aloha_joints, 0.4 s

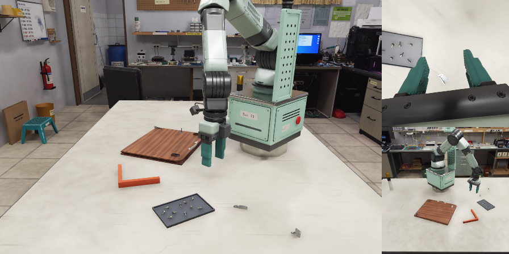R joints -76 48 30 113 -47 31 -47, -74 404 110, 1 0 -100, 13 -99 0, 59. Camera -596 1012 487, 67 -66 -33, -70 -72 1
[-1.332, 0.846, 0.527, 1.980, -0.824, 0.542, -0.824, 0.63]

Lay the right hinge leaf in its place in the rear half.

[-1.519, 0.920, 0.539, 1.820, -0.767, 0.624, -0.689, 0.63]
